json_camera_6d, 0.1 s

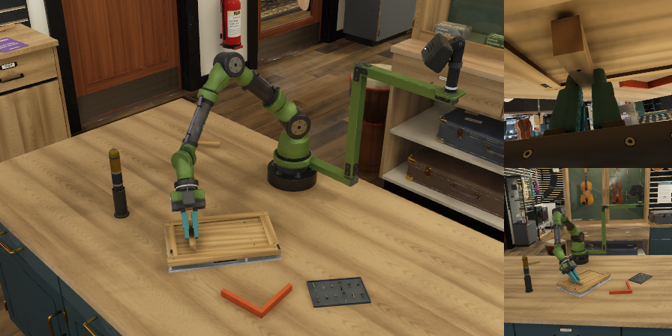R -169 186 1668, 13 96 -25, 98 -9 16, 15. Camera 1051, 0 -87 -50
{"arm": {"position": [-0.169, 0.186, 1.668], "rotation": [-0.128, 0.262, 0.957, 0.984, -0.090, 0.156], "gripper": 0.015}}

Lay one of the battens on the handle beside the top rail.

{"arm": {"position": [-0.169, 0.189, 1.668], "rotation": [-0.127, 0.262, 0.957, 0.984, -0.090, 0.155], "gripper": 0.000}}
